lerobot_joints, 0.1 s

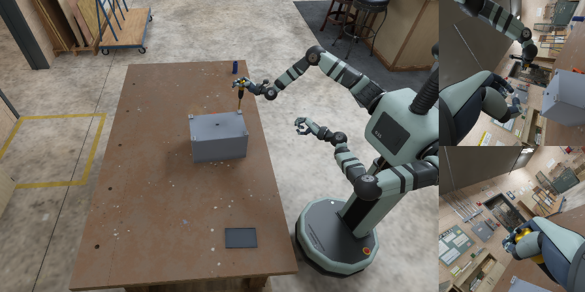R joints 129 50 -18 87 -40 64 44, 571 -601 401, 99 1 13, -1 -100 8, 0, tips 13 34 101, 18 36 103, 4 30 100, -10 38 102. L joints 79 -3 68 109 -38 54 -143, 392 -255 337, 67 -47 -57, -8 72 -69, 6, tips 14 -26 91, 15 -53 92, 5 -37 62, -9 -34 55. Torso joints 818. Base. Camera 1037 507 1251, -22 -63 -75, -95 33 0
{"right_j1.pos": 128.6, "right_j2.pos": 50.3, "right_j3.pos": -18.2, "right_j4.pos": 87.3, "right_j5.pos": -39.6, "right_j6.pos": 63.9, "right_j7.pos": 43.8, "right_grip.pos": 0, "right_thumb_x.pos": 12.6, "right_thumb_y.pos": 34.3, "right_thumb_z.pos": 101.4, "right_index_x.pos": 17.7, "right_index_y.pos": 36.5, "right_index_z.pos": 103.3, "right_middle_x.pos": 4.5, "right_middle_y.pos": 30.2, "right_middle_z.pos": 100.3, "right_ring_x.pos": -10.2, "right_ring_y.pos": 37.8, "right_ring_z.pos": 102.2, "left_j1.pos": 79.4, "left_j2.pos": -2.5, "left_j3.pos": 67.9, "left_j4.pos": 108.7, "left_j5.pos": -37.8, "left_j6.pos": 54.2, "left_j7.pos": -142.8, "left_grip.pos": 8, "left_thumb_x.pos": 14.0, "left_thumb_y.pos": -26.1, "left_thumb_z.pos": 90.7, "left_index_x.pos": 14.9, "left_index_y.pos": -52.8, "left_index_z.pos": 91.6, "left_middle_x.pos": 5.4, "left_middle_y.pos": -36.8, "left_middle_z.pos": 62.1, "left_ring_x.pos": -8.5, "left_ring_y.pos": -33.6, "left_ring_z.pos": 55.2, "t1.pos": 817.7, "forward.pos": 0.0, "left.pos": 0.0, "turn_left.pos": 0.0}

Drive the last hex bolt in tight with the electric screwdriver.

{"right_j1.pos": 128.9, "right_j2.pos": 50.5, "right_j3.pos": -18.4, "right_j4.pos": 87.1, "right_j5.pos": -39.4, "right_j6.pos": 63.4, "right_j7.pos": 43.9, "right_grip.pos": 0, "right_thumb_x.pos": 19.6, "right_thumb_y.pos": 53.1, "right_thumb_z.pos": 93.4, "right_index_x.pos": 12.8, "right_index_y.pos": 7.9, "right_index_z.pos": 80.5, "right_middle_x.pos": 4.7, "right_middle_y.pos": 27.5, "right_middle_z.pos": 98.5, "right_ring_x.pos": -10.1, "right_ring_y.pos": 38.4, "right_ring_z.pos": 102.2, "left_j1.pos": 79.3, "left_j2.pos": -2.5, "left_j3.pos": 67.8, "left_j4.pos": 108.8, "left_j5.pos": -37.9, "left_j6.pos": 54.2, "left_j7.pos": -142.8, "left_grip.pos": 7, "left_thumb_x.pos": 14.1, "left_thumb_y.pos": -26.1, "left_thumb_z.pos": 90.7, "left_index_x.pos": 14.9, "left_index_y.pos": -52.7, "left_index_z.pos": 91.6, "left_middle_x.pos": 5.4, "left_middle_y.pos": -36.8, "left_middle_z.pos": 62.3, "left_ring_x.pos": -8.5, "left_ring_y.pos": -33.6, "left_ring_z.pos": 55.3, "t1.pos": 817.8, "forward.pos": 0.0, "left.pos": 0.0, "turn_left.pos": 0.0}
